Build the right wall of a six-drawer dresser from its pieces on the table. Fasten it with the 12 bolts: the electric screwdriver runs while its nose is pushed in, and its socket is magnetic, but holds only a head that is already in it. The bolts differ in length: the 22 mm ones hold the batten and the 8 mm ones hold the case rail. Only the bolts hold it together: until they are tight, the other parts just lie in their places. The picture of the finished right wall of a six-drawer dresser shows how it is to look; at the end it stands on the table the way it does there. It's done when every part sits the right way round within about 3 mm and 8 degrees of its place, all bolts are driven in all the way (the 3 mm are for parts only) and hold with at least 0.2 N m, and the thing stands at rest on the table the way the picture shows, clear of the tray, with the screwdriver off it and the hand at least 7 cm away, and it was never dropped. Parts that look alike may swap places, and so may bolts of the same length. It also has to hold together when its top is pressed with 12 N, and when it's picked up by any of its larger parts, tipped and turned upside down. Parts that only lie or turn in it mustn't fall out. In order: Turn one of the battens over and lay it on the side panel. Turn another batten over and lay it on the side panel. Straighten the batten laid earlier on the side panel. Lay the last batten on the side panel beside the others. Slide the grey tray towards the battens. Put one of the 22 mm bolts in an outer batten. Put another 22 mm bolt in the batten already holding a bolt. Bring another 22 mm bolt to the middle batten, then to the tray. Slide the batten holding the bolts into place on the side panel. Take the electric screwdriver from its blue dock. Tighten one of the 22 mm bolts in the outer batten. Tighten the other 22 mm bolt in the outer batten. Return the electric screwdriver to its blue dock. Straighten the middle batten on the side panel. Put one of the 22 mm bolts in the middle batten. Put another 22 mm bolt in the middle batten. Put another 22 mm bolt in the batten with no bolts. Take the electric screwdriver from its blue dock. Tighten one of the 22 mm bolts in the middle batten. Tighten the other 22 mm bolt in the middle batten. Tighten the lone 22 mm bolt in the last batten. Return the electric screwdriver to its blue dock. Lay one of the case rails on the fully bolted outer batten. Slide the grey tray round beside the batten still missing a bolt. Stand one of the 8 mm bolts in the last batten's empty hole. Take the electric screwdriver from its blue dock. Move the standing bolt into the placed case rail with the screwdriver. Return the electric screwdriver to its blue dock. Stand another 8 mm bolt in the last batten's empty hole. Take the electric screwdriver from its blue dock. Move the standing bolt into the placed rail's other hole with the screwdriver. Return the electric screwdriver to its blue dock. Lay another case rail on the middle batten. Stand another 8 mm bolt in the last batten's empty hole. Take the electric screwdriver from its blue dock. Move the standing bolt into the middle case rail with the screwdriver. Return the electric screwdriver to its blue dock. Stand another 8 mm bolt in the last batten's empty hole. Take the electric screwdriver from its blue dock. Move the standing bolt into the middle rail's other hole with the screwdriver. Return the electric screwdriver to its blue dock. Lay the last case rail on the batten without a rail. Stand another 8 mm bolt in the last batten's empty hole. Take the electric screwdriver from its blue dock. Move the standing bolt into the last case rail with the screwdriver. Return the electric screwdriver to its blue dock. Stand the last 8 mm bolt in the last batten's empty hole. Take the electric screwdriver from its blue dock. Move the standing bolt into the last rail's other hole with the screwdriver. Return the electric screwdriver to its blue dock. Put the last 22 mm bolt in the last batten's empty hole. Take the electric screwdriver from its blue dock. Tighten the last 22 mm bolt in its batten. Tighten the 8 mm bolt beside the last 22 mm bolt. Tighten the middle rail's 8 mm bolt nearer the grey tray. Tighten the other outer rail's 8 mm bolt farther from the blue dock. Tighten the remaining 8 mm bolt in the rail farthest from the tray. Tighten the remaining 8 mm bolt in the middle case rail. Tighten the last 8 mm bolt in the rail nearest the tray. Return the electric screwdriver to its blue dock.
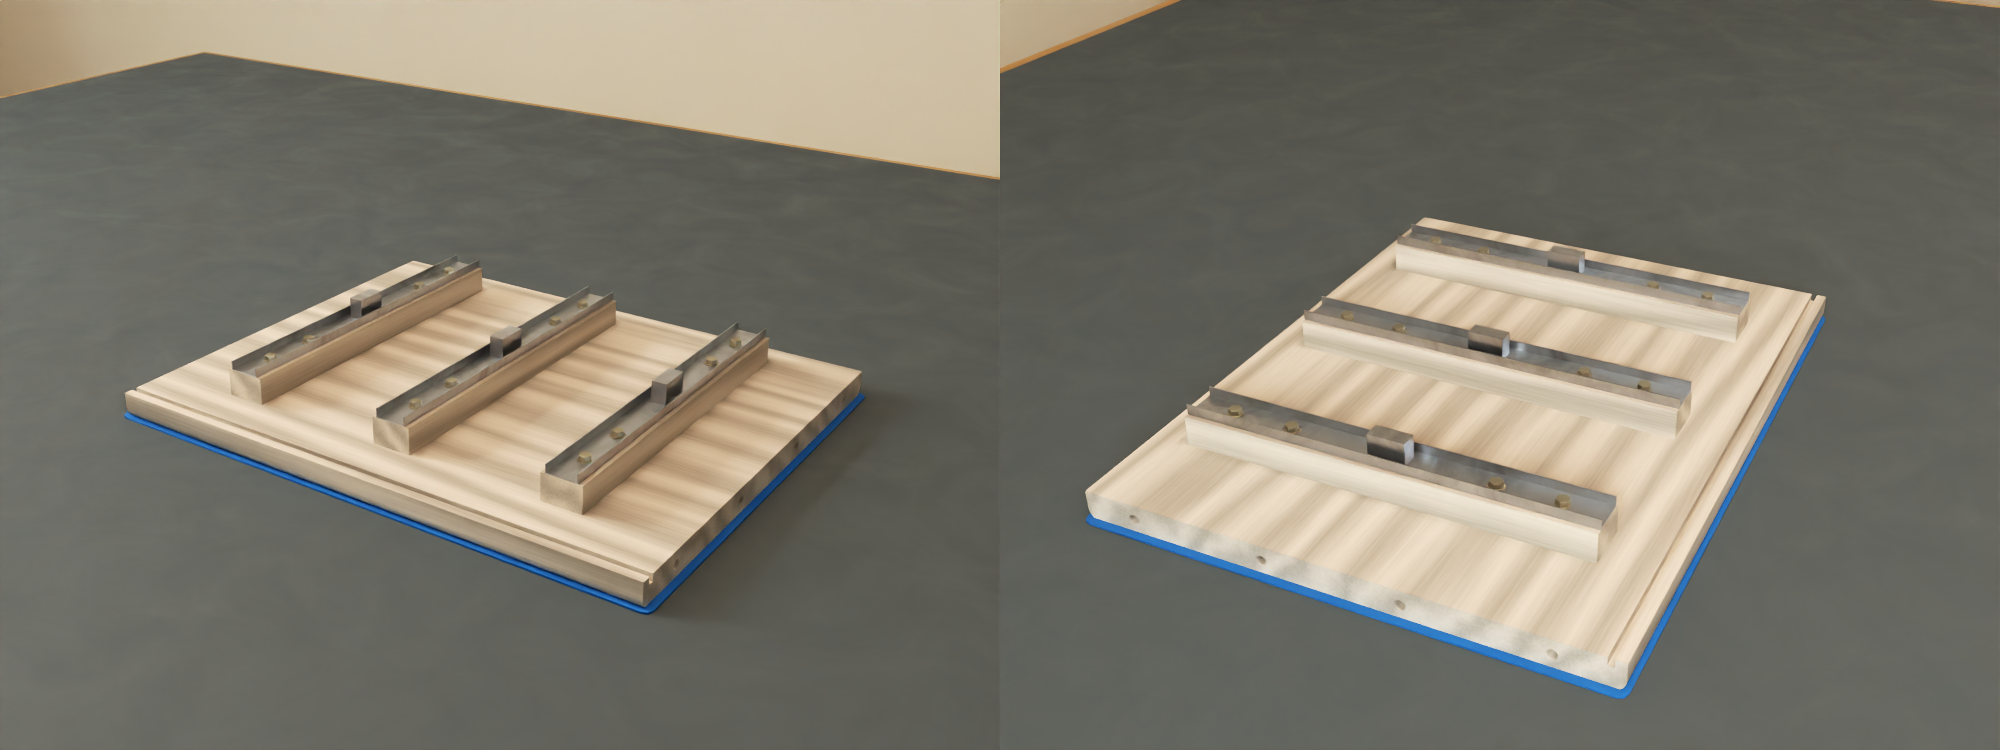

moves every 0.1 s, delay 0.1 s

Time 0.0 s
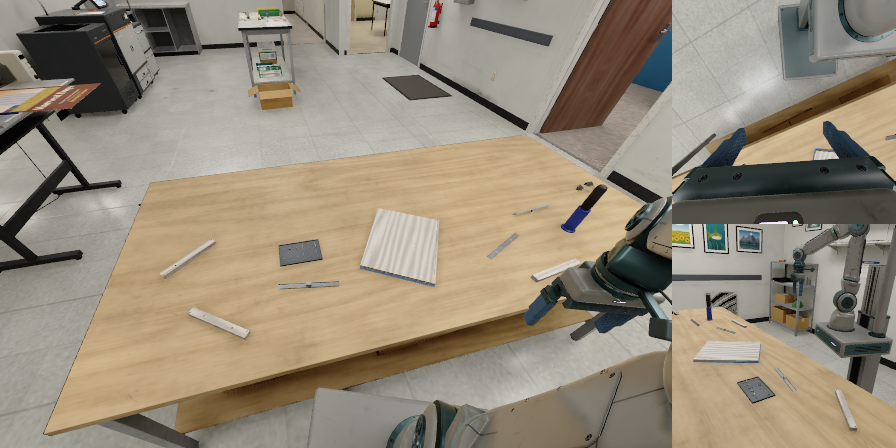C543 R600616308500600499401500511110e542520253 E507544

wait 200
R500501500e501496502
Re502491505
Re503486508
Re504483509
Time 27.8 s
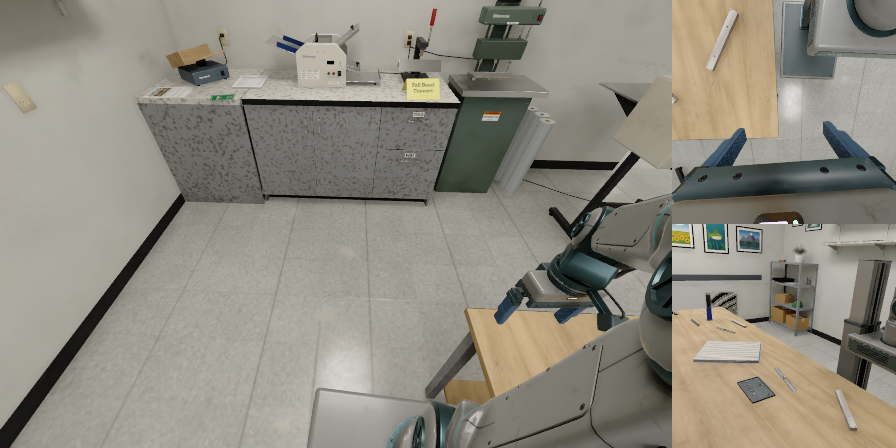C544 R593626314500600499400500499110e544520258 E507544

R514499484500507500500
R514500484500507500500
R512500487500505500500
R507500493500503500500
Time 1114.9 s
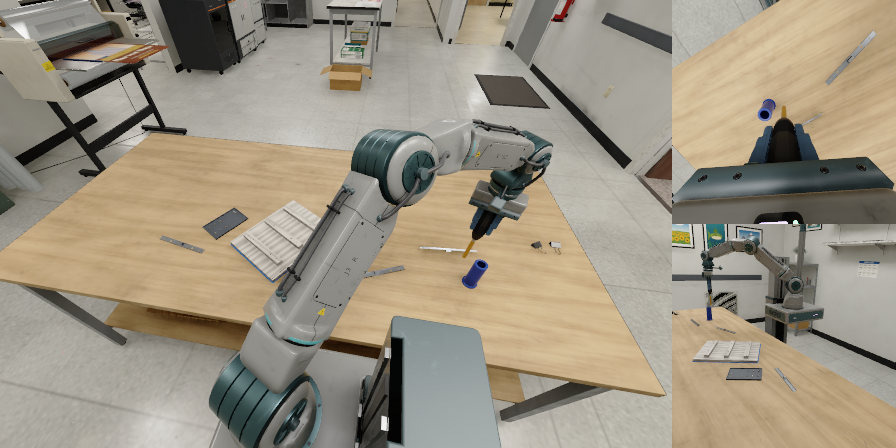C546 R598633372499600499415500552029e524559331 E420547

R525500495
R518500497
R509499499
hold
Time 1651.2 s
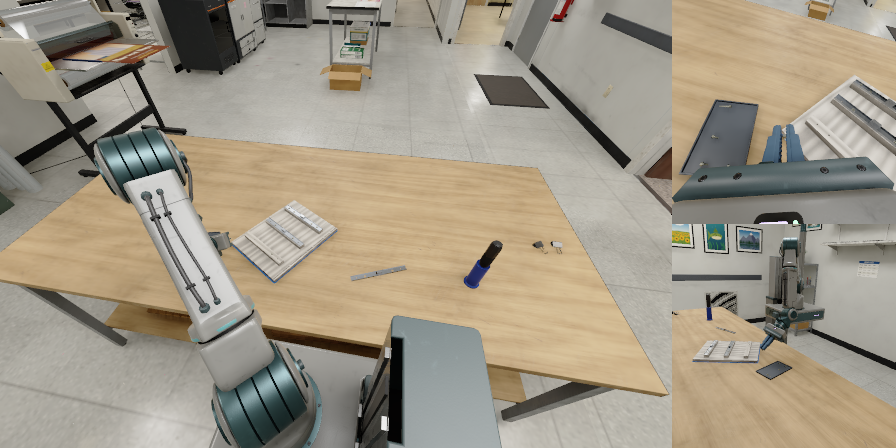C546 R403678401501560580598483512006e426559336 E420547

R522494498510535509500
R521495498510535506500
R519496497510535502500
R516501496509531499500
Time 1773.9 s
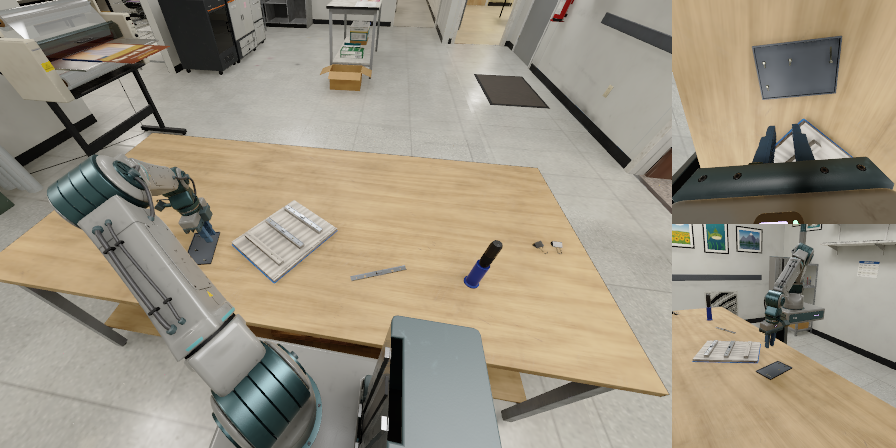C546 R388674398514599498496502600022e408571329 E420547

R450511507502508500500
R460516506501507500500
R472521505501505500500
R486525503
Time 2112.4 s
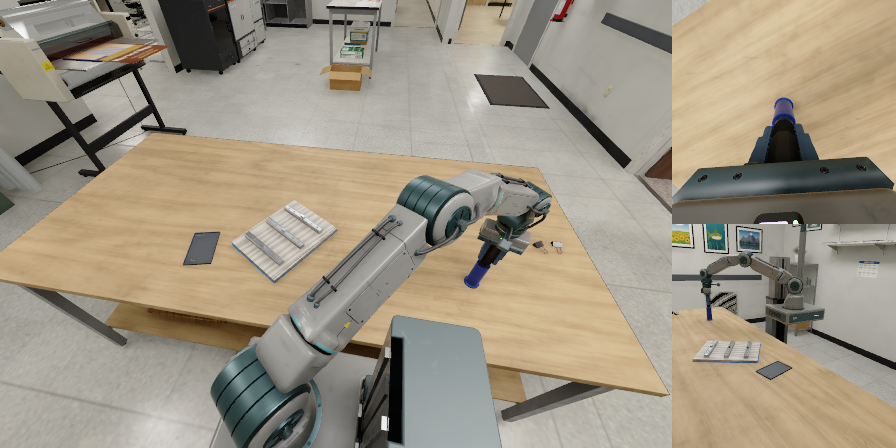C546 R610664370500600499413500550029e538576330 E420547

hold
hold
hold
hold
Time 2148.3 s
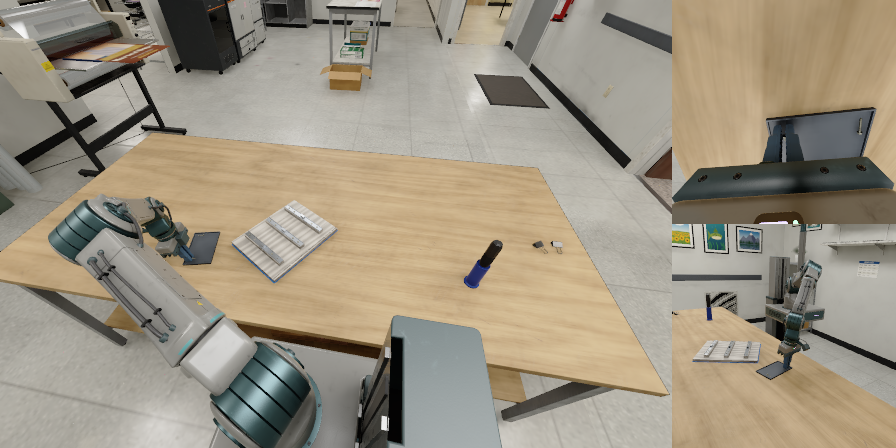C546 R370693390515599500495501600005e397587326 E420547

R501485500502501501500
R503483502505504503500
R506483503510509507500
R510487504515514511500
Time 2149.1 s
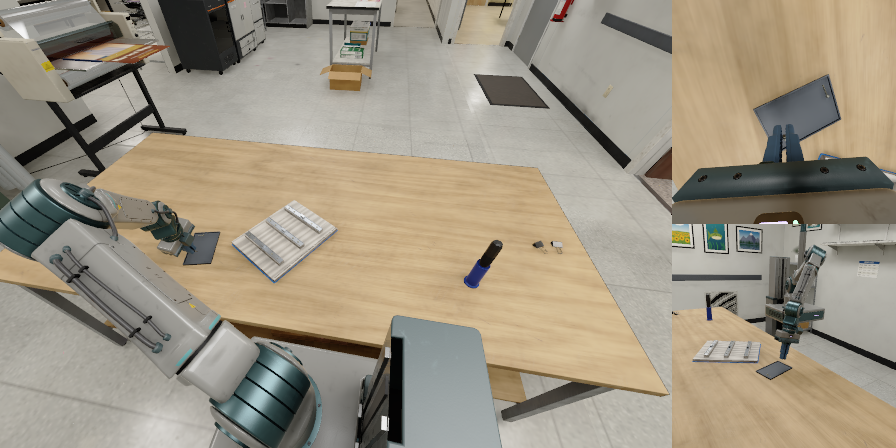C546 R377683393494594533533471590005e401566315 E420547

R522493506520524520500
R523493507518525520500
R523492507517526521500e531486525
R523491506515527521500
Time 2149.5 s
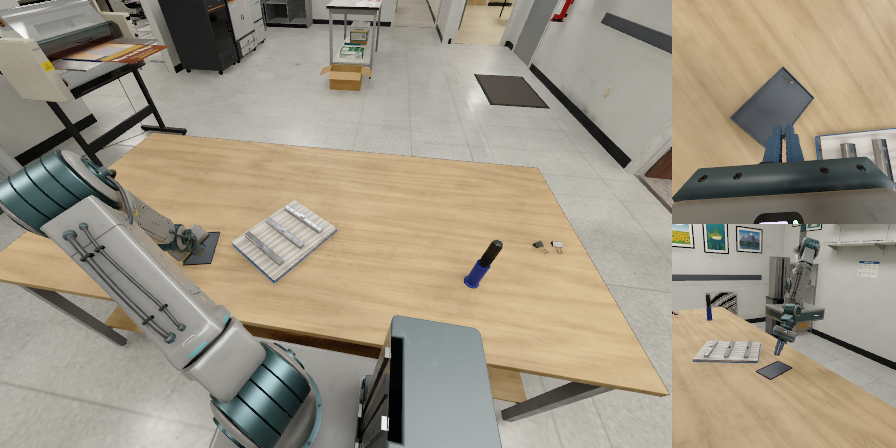C546 R386680395486579559570466562005e412557321 E420547

R524492505513528521500
R526493506512529519500
R528494505511530518500
R528494504510531516500
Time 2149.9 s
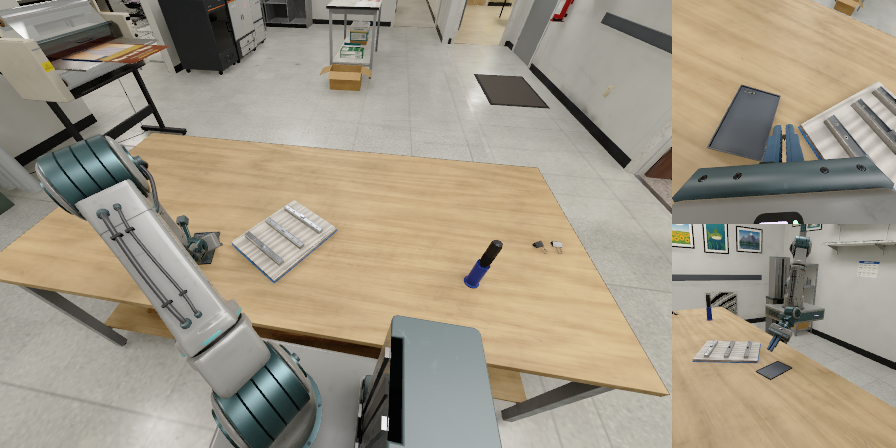C546 R396678397494564576595482523005e416557326 E420547

R529494504510533513500
R529495504509534509500
R527496503509535506500
R526496503510535502500
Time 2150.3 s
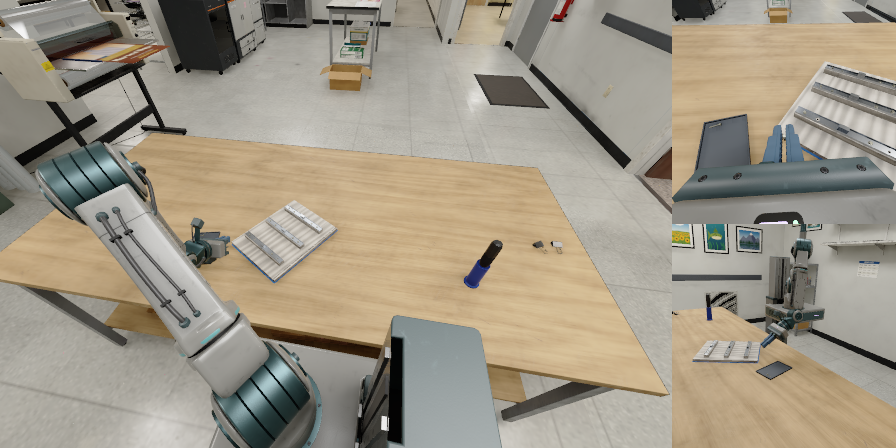C546 R407675399522555581597497476005e413561326 E420547

R523498503510533499500
R519502502509528497500
R514508501507522496500
R508513500505514497500
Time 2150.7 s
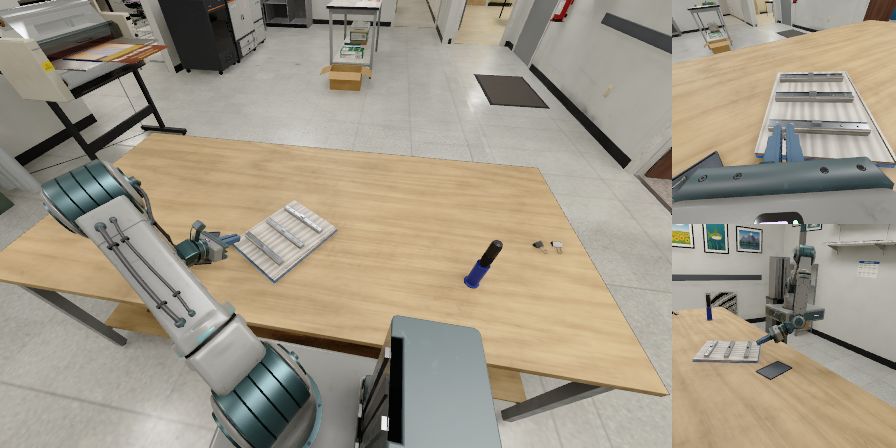C546 R415676400554544571580500439005e407571328 E420547

R503516500503507498500
R501513500
R500509500
R500504500500500500500
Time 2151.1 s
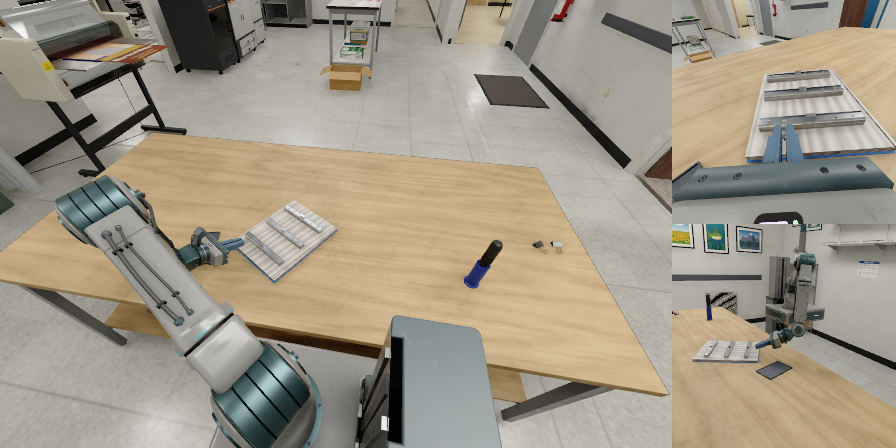C546 R416682399560541569575500434005e404577329 E420547

hold
hold
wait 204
R500500501
R502500503
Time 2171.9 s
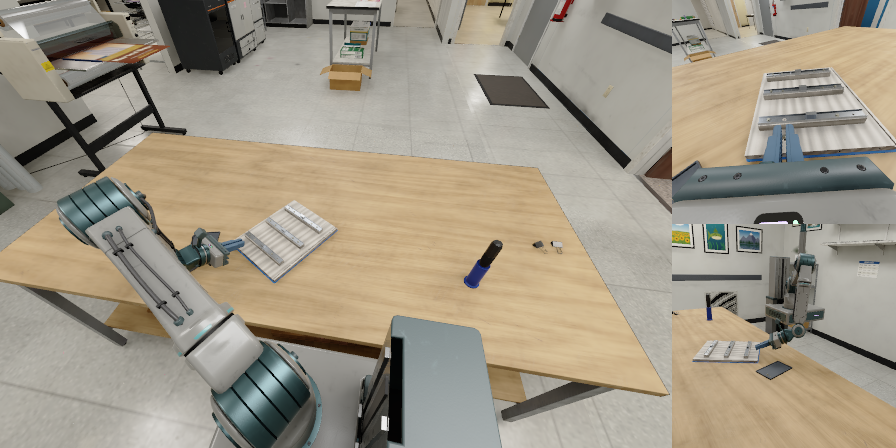C546 R416682400560541569575500434005e404578330 E420547

R503500504
R504500504
R504500504
R504500504
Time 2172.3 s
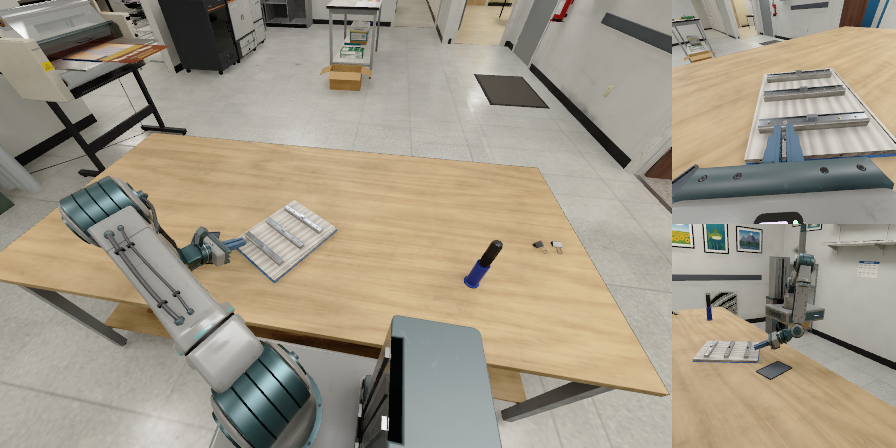C546 R417682401560541569575500434005e404578330 E420547

R504500504
R504500505
R504501505
R504500505
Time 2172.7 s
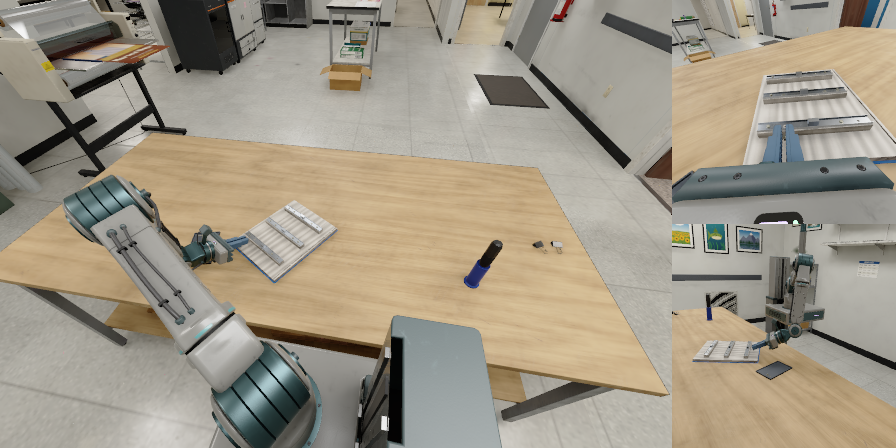C546 R419682403560541569575500434005e405578331 E420547

R504500504
R504499504
R504500504
R504500504
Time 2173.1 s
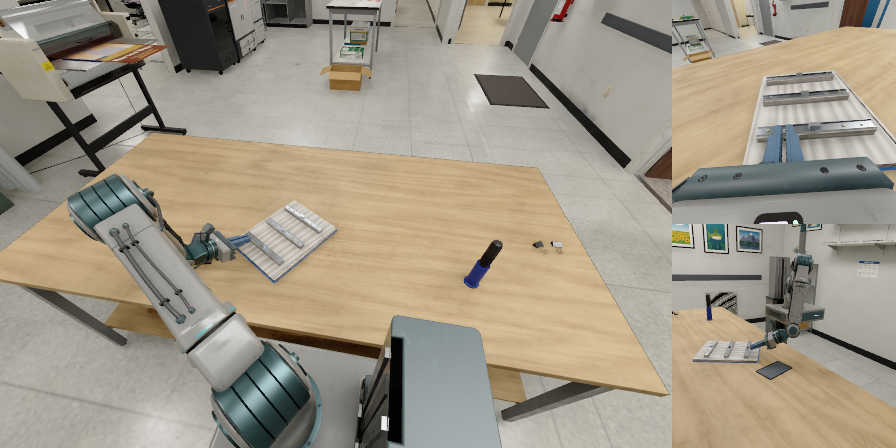C546 R421682405560541569575500434005e406578332 E420547

R504500505
R505500505
R505499505
R505499504
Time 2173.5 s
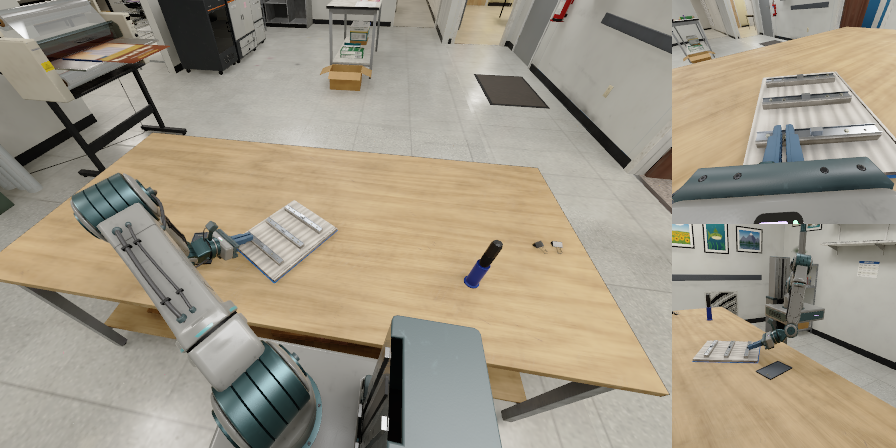C546 R423682407560541569575500434005e407578333 E420547

R504499504
R504500504
R503501503
R502502502
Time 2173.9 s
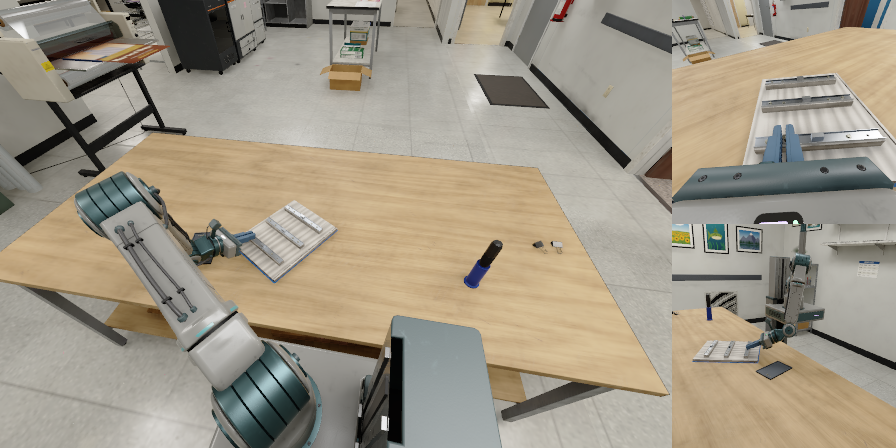C546 R424682408560541569575500434005e408578334 E420547

R500502501
R500502500
R499503499
R499503499
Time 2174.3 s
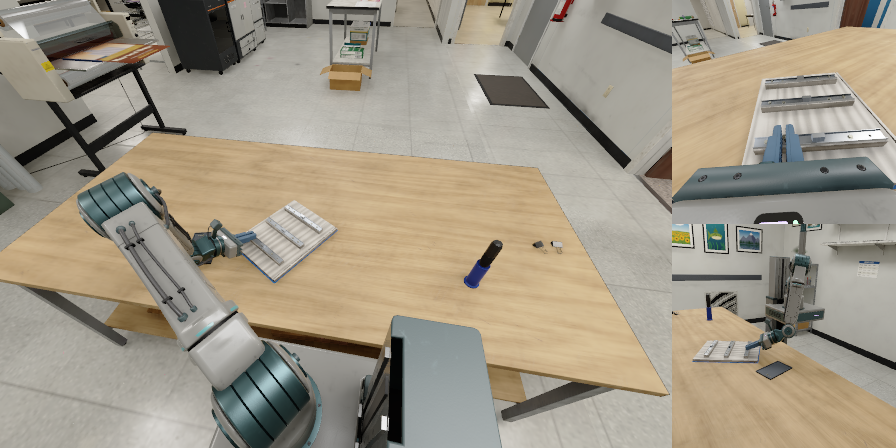C546 R424683409560541569575500434005e407579334 E420547

R499503500
hold
R500501500
R501502500
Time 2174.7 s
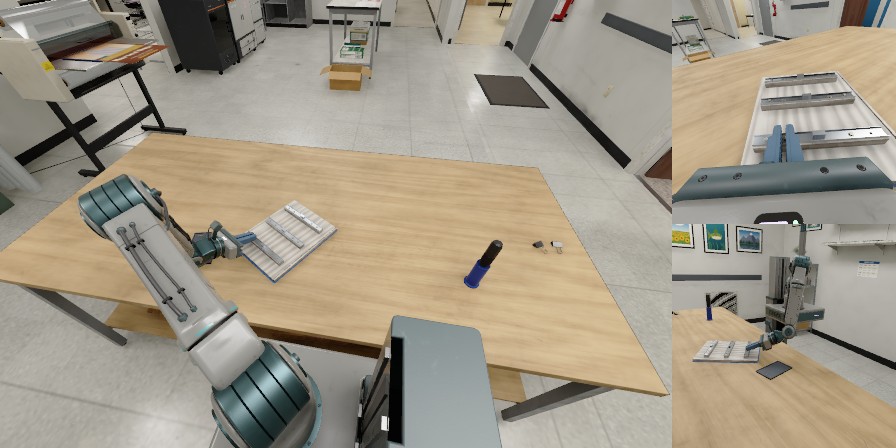C546 R424684409560541569575500434005e407580335 E420547

hold
R500500500
hold
hold
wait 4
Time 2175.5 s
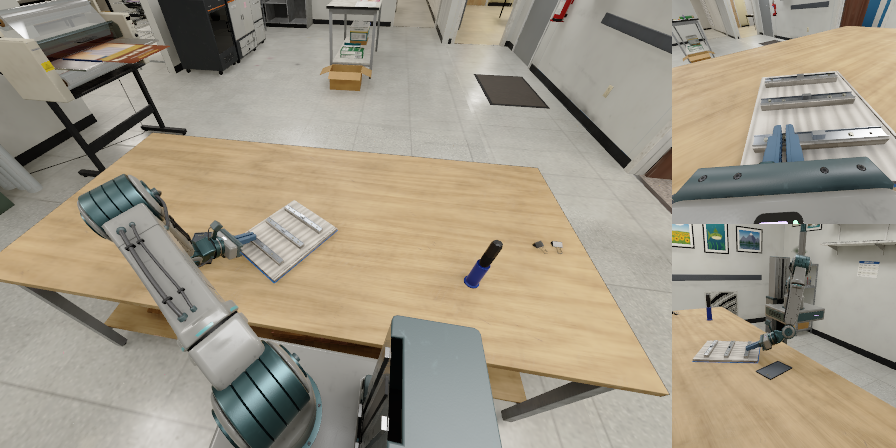C546 R424684409560541569575500434005e407580334 E420547

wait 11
R501500500
R501499500
hold
hold
R500501500
R500502500
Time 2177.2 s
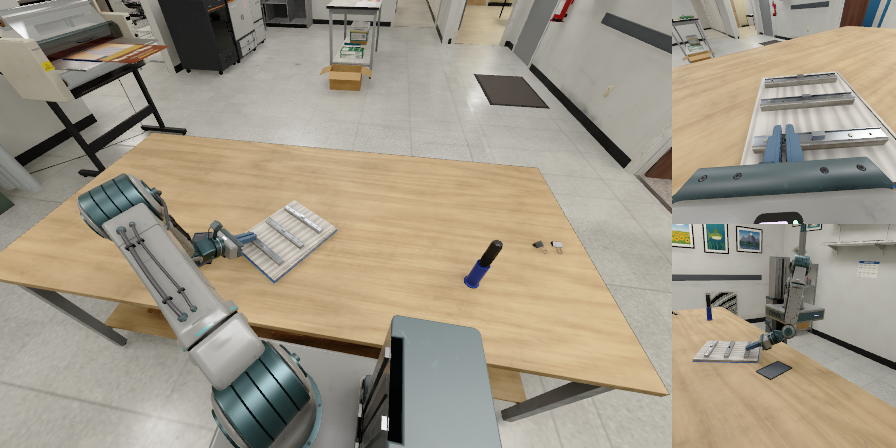C546 R425684409560541569575500434005e407580335 E420547

R500502500
R500502500
R500502500
R500502500
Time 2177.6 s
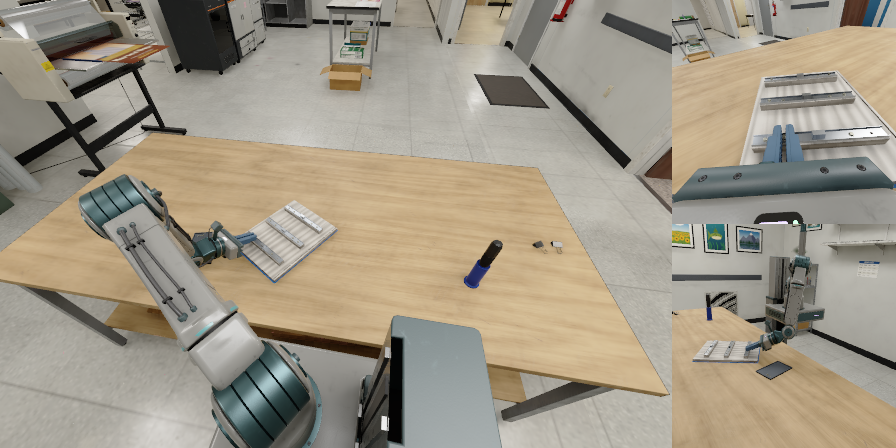C546 R425684409560541569575500434005e407581335 E420547

R500502500
R500502500
hold
hold
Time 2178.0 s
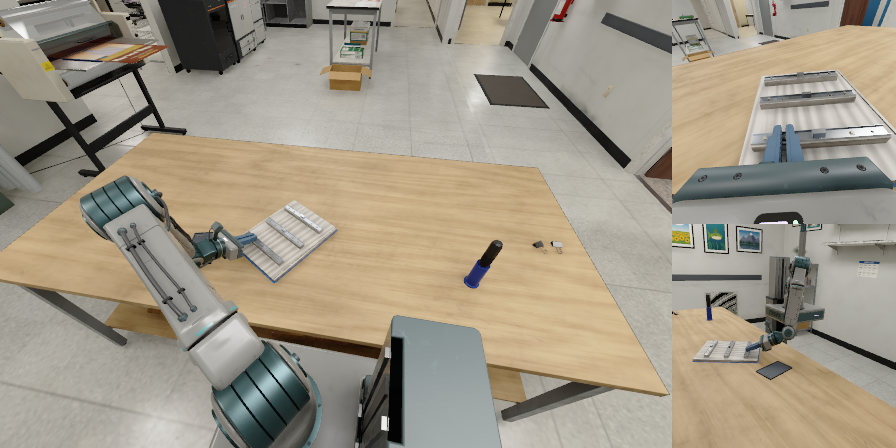C546 R425685409560541569575500434005e407581335 E420547

hold
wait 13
R500500500500500500514
R500500500500500500509
hold
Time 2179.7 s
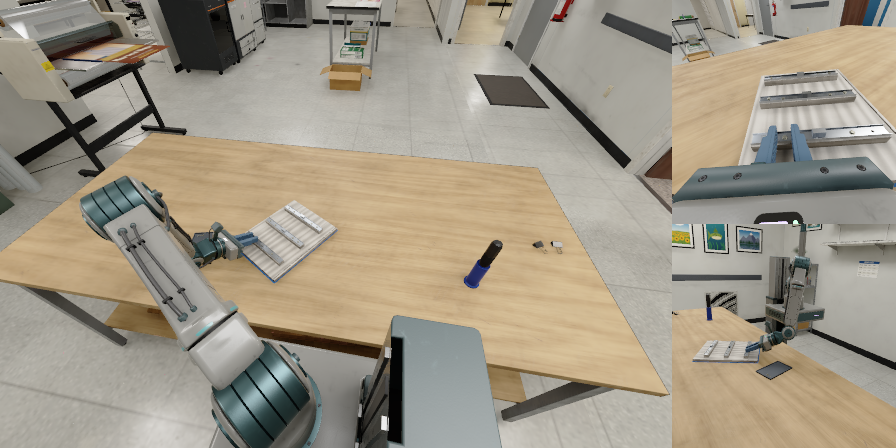C546 R424685409560541569575500434017e407581335 E420547

hold
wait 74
R499499500
R498497499
R497493497
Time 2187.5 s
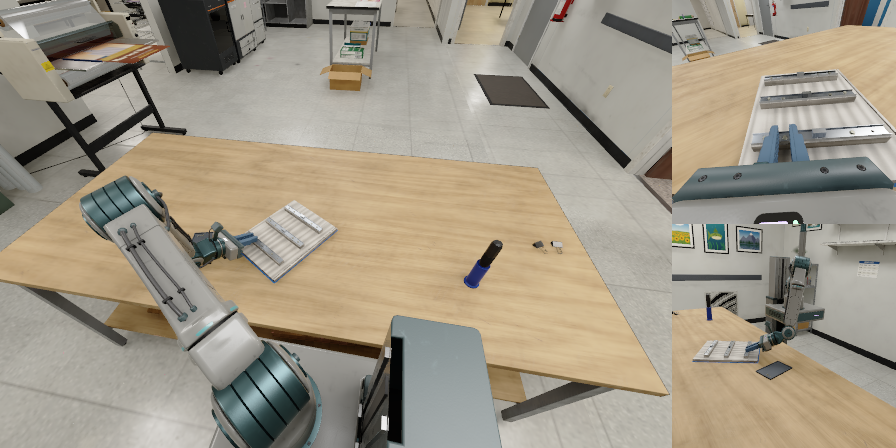C546 R424685409560541569575500434014e407581335 E420547

R497487495
R501482495499500500500
R507479495498500501500
R519479494496499501500
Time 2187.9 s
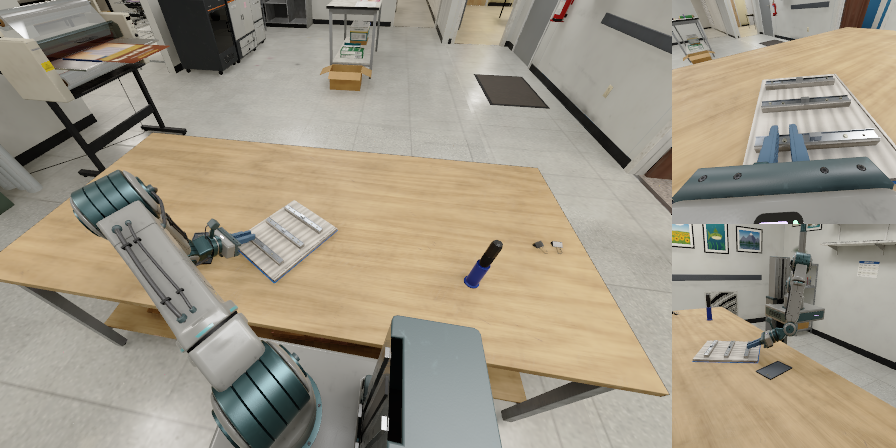C546 R424680407560542568575499434014e408577333 E420547

R531481493493498501500
R543484491490497502500
R550487490488497502500
R553488488488496503540
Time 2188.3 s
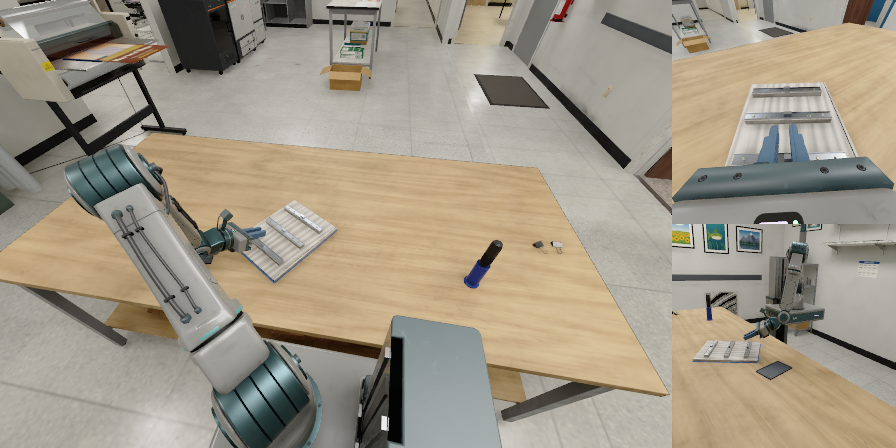C546 R437672404556550565578495437014e415564332 E420547

R554488488488496503540
R555488488488496503537
R554488489487496503500e542471497
R553488489488495503500
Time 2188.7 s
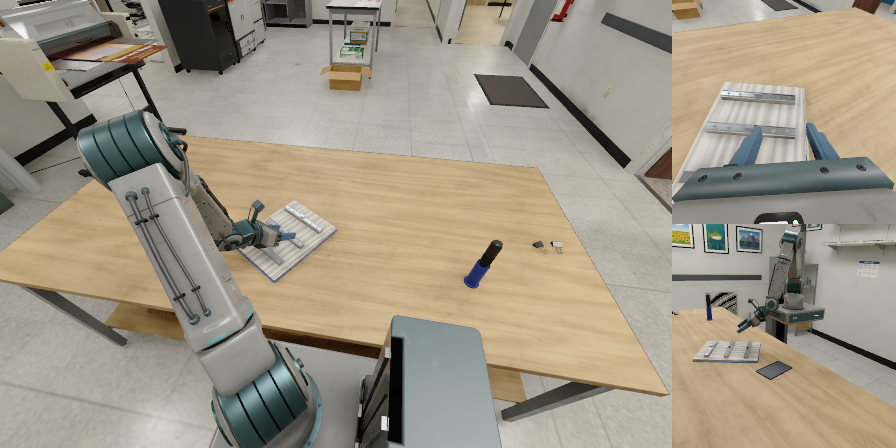C546 R462667399550565558582486445062e434548330 E420547

R553487489488495503500
R553488488488495503500
R551487489488495503500
R551488490489495504500
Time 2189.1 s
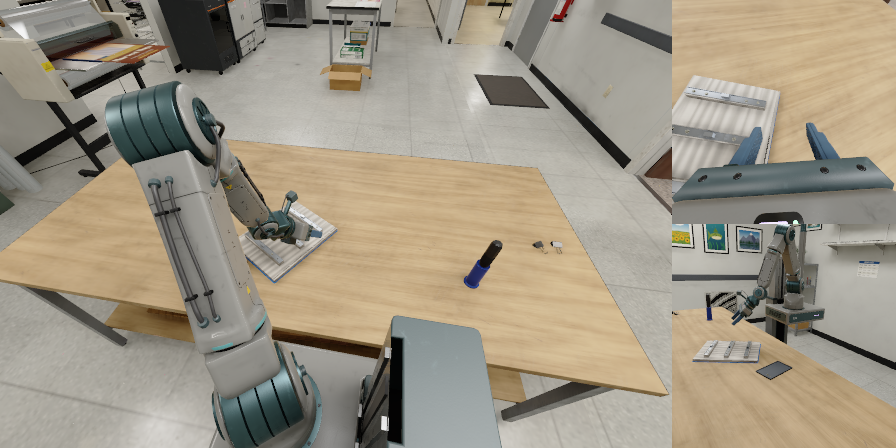C546 R481663395544574551586482452062e447540328 E420547

R552488491489494504500
R553489490489494504500
R552489490489494504500
R551488491489494504500
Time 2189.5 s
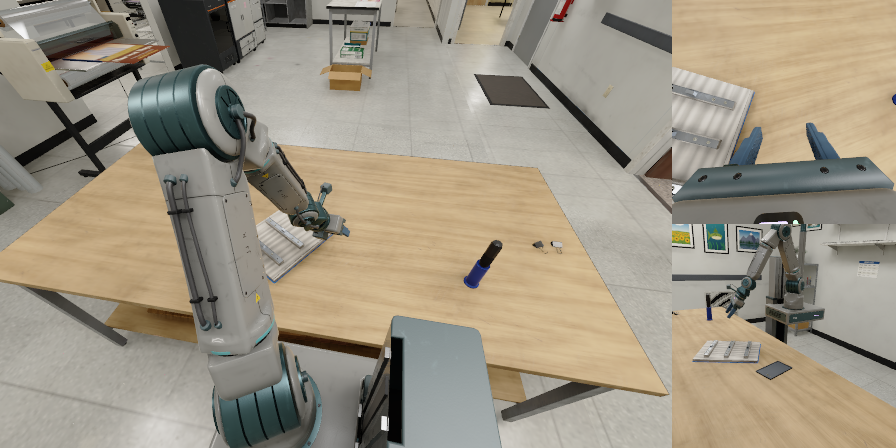C546 R504657390534585541591480464062e458535324 E420547

R551487490490494504500
R552487489490494504500
R556488487490494505500
R555488487489493505500
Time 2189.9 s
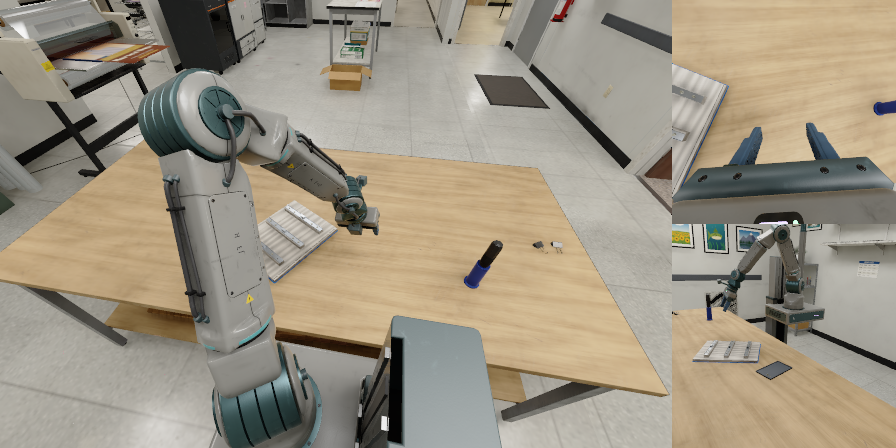C546 R523653387527591532595481474062e457537328 E420547

R554488488490493505500
R554488488490493505500
R554489488491493506500
R554488489491493506500
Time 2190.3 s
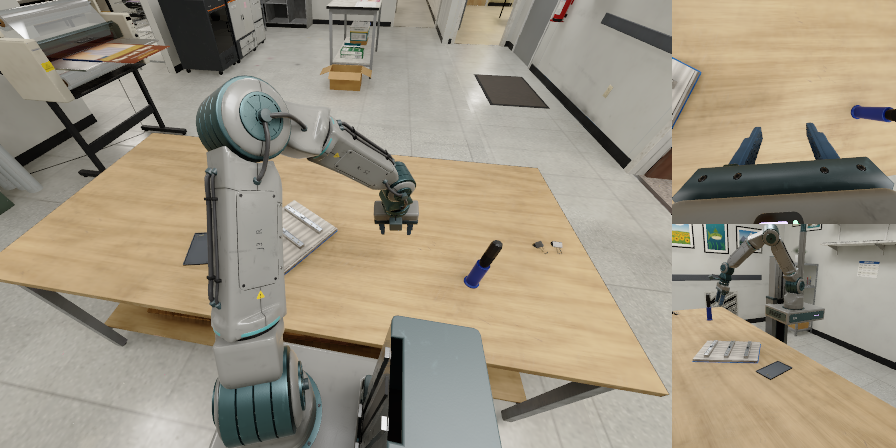C546 R545648382517596521598486486062e468542335 E420547

R553487488491493506500
R553487487491493506500
R553488488491493506500
R553490489492493506500
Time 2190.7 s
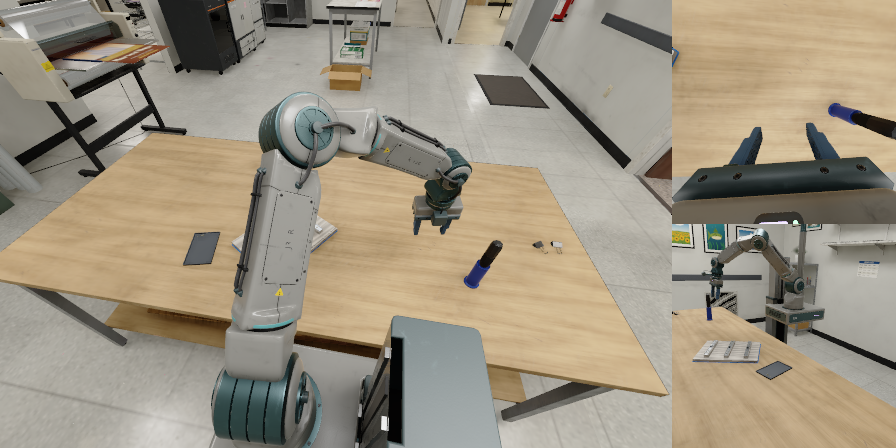C546 R567642377507599509600493497062e485549341 E420547

R550491491494494505500
R547493491496496504500
R543496491497497502500
R541499492
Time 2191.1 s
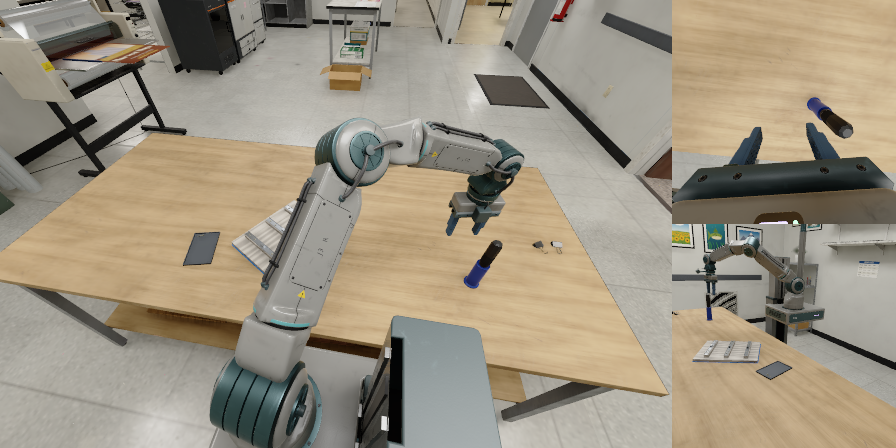C546 R589639373499600501600501506062e509561343 E420547

R540500493
R538500493500500500500
R535500493
R529500494
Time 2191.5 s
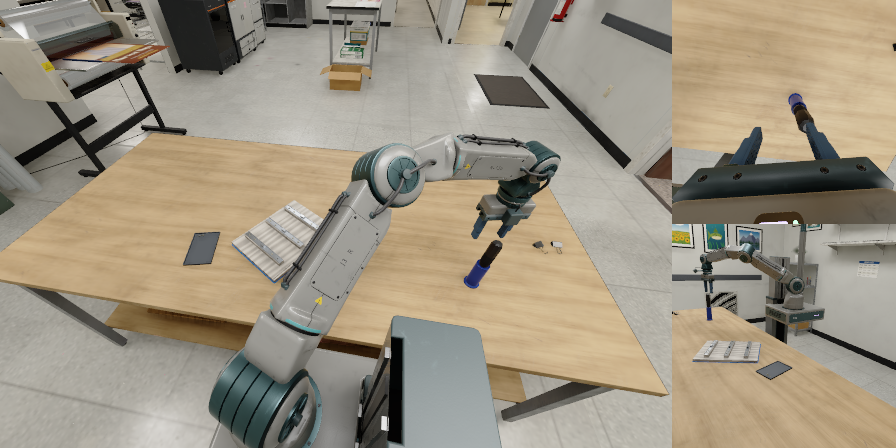C546 R604639370499600500600501506062e523570340 E420547

R521499495
R512499497
hold
hold
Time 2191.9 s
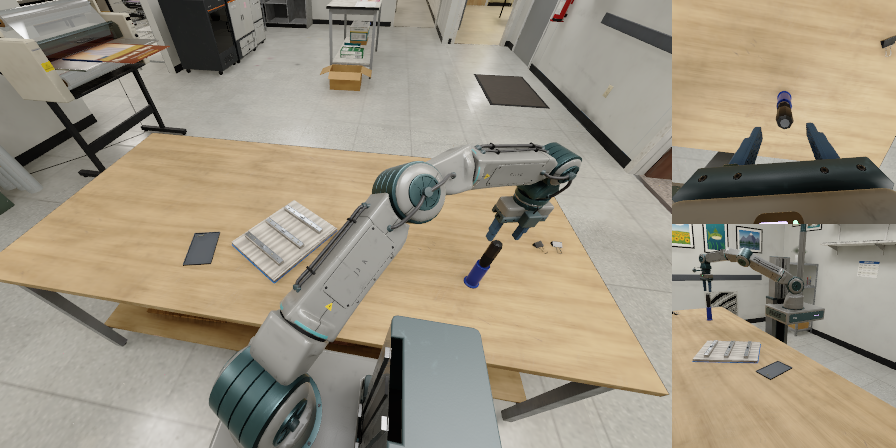C546 R610639369499600500600501506062e528574338 E420547

hold
hold
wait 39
R500501500500499500500
R500503501500496500500
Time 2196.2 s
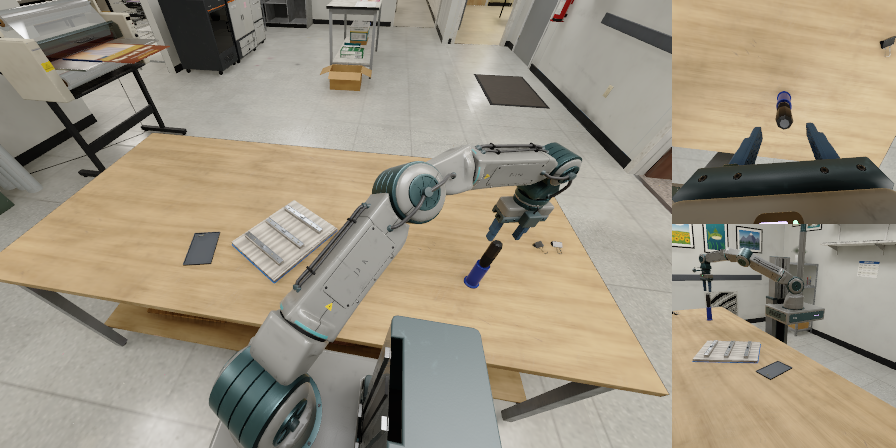C546 R610639369499600500600501506062e529574338 E420547

R501508501500493501500
R501514502501490501500
R500520501501489500500
R499525501500491500500
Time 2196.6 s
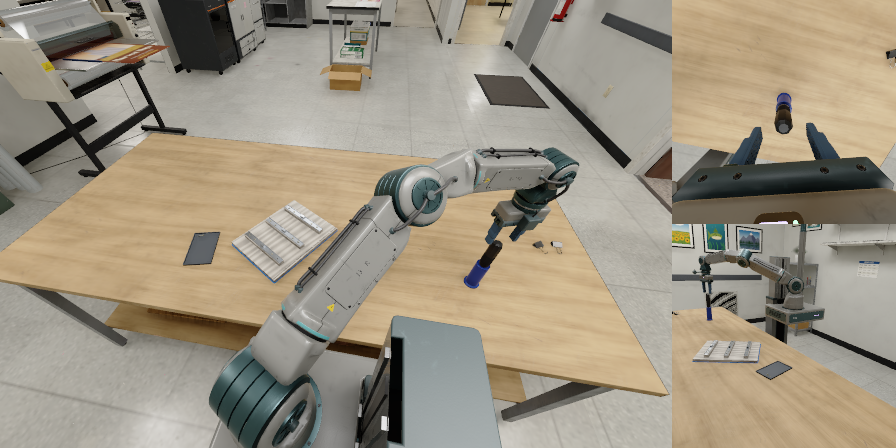C546 R610643370498600501599502517062e529575338 E420547

R499529501500494500500
R500532501500497500500
R499531500
R499528500
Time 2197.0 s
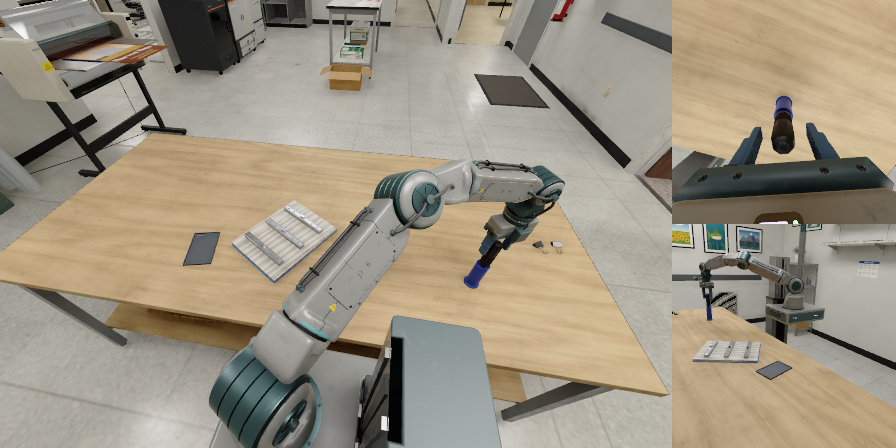C546 R610654370498600501597501525062e530578339 E420547

R500524500
R501517500
R500511499
hold
